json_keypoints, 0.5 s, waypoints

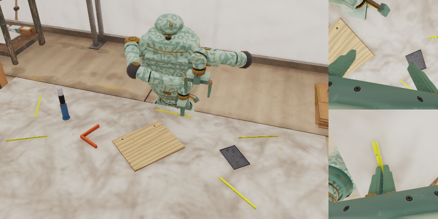R 389 167 34, 0 0 -100, 100 0 0, 3. L 506 267 284, 1 1 -100, 0 100 1, 110. Base. Camera 1862 514 1240, -75 -24 -61, -30 95 0
{"right": {"points": [389.7, 166.9, 153.6, 377.7, 166.5, 33.7, 401.0, 166.6, 33.6]}, "left": {"points": [505.1, 266.6, 404.4, 506.0, 332.4, 284.9, 505.5, 202.4, 284.0]}, "base": [0.0, 0.0, 0.000]}

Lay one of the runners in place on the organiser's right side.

{"right": {"points": [424.3, 130.6, 198.7, 413.0, 134.7, 78.7, 435.2, 126.6, 78.6]}, "left": {"points": [504.8, 266.2, 404.7, 505.8, 332.2, 285.3, 505.3, 202.2, 284.2]}}
